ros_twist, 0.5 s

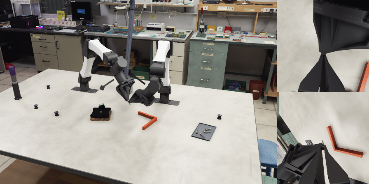R 404 170 159, 26 64 -72, -34 -64 -69, 7. L 407 192 151, 24 -61 -76, -93 9 -36, 2. Camera 1578 656 777, -86 -30 -41, -33 94 -1

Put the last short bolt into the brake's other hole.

right_twist: {linear: {x: 0.000, y: 0.000, z: 0.000}, angular: {x: 0.00, y: 0.00, z: 0.00}}
right_gripper: {position: 0.000}
left_twist: {linear: {x: 0.000, y: 0.000, z: 0.000}, angular: {x: 0.00, y: 0.00, z: 0.00}}
left_gripper: {position: 0.017}
